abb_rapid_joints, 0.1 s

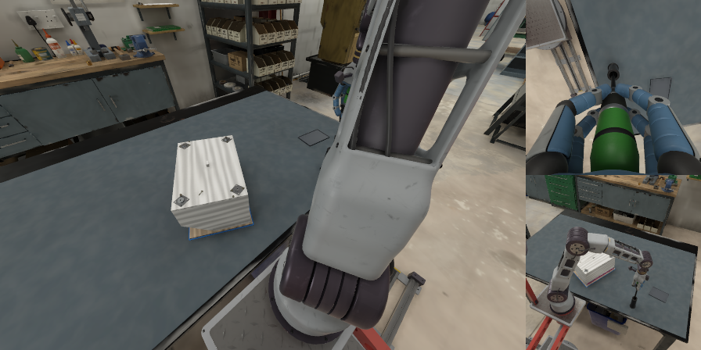R joints 61 17 101 0 62 -50, 552 -450 276, 1 -1 -100, 98 -19 1, 4, tips 18 -10 145, 18 10 145, -18 12 145, -18 -11 145. Torso joints 353. Base. Camera 293 138 566, 53 -45 -72, -65 -76 0
MoveAbsJ [61.0,16.9,100.8,0.2,61.8,-49.9], vmax, fine, tool0;
g_MoveTo 4.1;
Set_thumb [18.3,-9.9,144.8];
Set_index [18.4,10.2,144.8];
Set_middle [-18.4,11.7,145.1];
Set_ring [-18.4,-11.3,144.7];
Set_torso [352.8];
Set_base [0.0,0.0,0.0];

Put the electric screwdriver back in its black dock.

MoveAbsJ [62.3,19.0,98.4,0.1,62.3,-48.7], vmax, fine, tool0;
g_MoveTo 0.0;
Set_thumb [14.5,15.1,128.9];
Set_index [24.4,-25.8,119.9];
Set_middle [-12.4,-26.3,119.1];
Set_ring [-12.4,26.7,118.7];
Set_base [0.1,-0.2,0.0];
